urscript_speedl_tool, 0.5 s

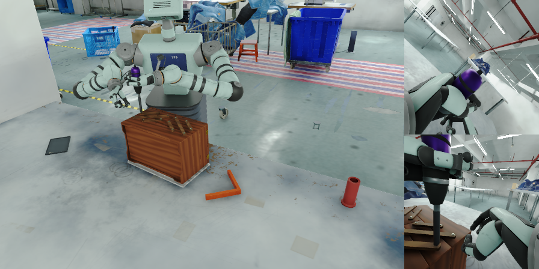R -336 519 1170, 56 72 -41, -33 -26 -91, 5, tips 15 27 90, 15 52 91, 6 37 62. L -322 394 1183, -99 -8 12, 12 -4 99, 0, tips 11 -38 97, 17 -27 98, 5 -37 69. Base. Camera 750, -2 49 87, 100 4 0

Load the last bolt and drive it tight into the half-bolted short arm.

speedl(in_tool([0.000, 0.000, 0.000, 0.00, 0.00, 0.00]), a=5) # right
rq_move(239) # right
set_thumb([0.000, 0.000, 0.000]) # right
set_index([0.000, 0.000, 0.000]) # right
set_middle([0.000, 0.000, 0.000]) # right
speedl(in_tool([0.016, 0.001, 0.001, 0.00, 0.00, 0.00]), a=5) # left
rq_move(255) # left
set_thumb([0.000, 0.000, 0.000]) # left
set_index([0.000, 0.000, -0.002]) # left
set_middle([0.000, 0.000, 0.000]) # left
set_base([0.000, 0.000, 0.000])
